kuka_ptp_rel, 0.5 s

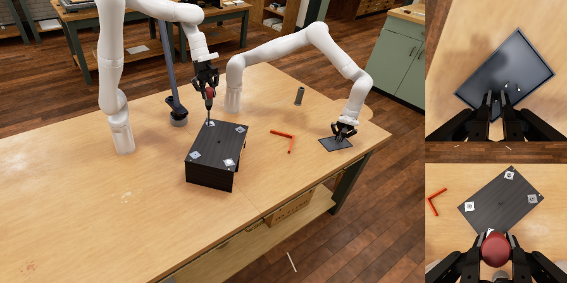R joints 46 12 -39 99 34 72 85, 266 27 318, 41 0 -91, 1 -100 0, 35. L joints -38 58 -17 67 17 57 79, 589 636 28, 0 0 -100, -87 -50 0, 12. Camera 1112 -519 932, -62 42 -66, 54 84 2

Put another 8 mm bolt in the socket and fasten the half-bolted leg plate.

R: PTP_REL {A1 0.00, A2 0.01, A3 0.01, A4 0.06, A5 0.02, A6 -0.06, A7 -0.03}
R: GRIP(25.9)
L: PTP_REL {A1 -0.04, A2 -0.52, A3 -0.10, A4 -0.10, A5 -0.11, A6 0.60, A7 0.07}
L: GRIP(12.2)
